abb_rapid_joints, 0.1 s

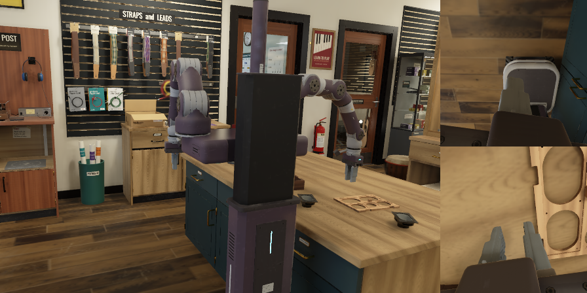R joints 87 60 24 63 0 33 9, 89 -664 86, 0 0 -100, -99 10 0, 26. L joints -10 40 38 79 0 24 -1, 459 119 122, 0 0 -100, -18 -98 0, 0. Torso joints 794. Base. Camera -1127 661 554, 88 -44 -19, -44 -90 3
T_ROB_R: MoveAbsJ [86.6,60.0,23.8,63.4,-0.1,32.7,9.4], vmax, fine, tool0;
T_ROB_R: g_MoveTo 26.4;
T_ROB_L: MoveAbsJ [-9.8,39.9,37.6,78.7,0.2,23.8,-0.5], vmax, fine, tool0;
T_ROB_L: g_MoveTo 0.0;
Set_torso [793.6];
Set_base [0.0,0.0,0.0];

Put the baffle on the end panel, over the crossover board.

T_ROB_R: MoveAbsJ [86.5,60.0,23.8,63.3,-0.2,32.7,9.6], vmax, fine, tool0;
T_ROB_L: MoveAbsJ [-9.8,40.0,37.5,78.6,0.2,23.9,-0.6], vmax, fine, tool0;
Set_base [-38.4,0.1,0.0];
